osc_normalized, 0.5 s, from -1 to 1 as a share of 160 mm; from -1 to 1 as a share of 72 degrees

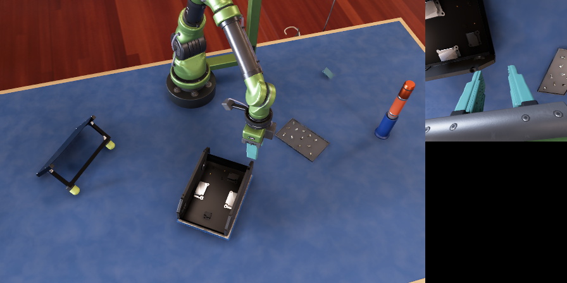R 375 98 139, 2 2 -100, -80 61 0, 38. Camera 962 -178 1086, -55 15 -82, 26 97 0

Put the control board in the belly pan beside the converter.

[-0.196, 0.655, 0.071, 0.029, -0.026, -0.040, 0.12]
